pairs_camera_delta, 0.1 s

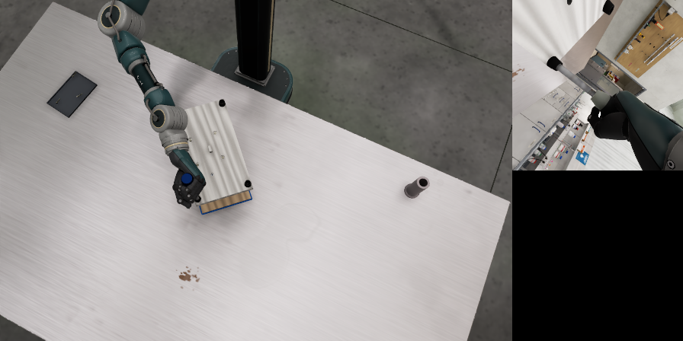R -189 92 1044, -35 92 -20, 93 36 1, 0, tips 35 64 102, 20 38 67, 6 37 67, -9 33 62, -22 32 59. Base. Camera 1310, 1 -31 -95

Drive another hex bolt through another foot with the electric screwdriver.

position x=-1 y=+1 z=+5 rotation rx=-0.4 ry=-0.3 rz=+0.2 thumb thumb_x=+0 thumb_y=+1 thumb_z=-1 index index_x=+1 index_y=+6 index_z=-9 middle middle_x=+0 middle_y=+7 middle_z=-7 ring ring_x=-1 ring_y=+8 ring_z=-7 little little_x=-1 little_y=+10 little_z=-10 | base forward=+0 left=+0 turn_left=+0.0
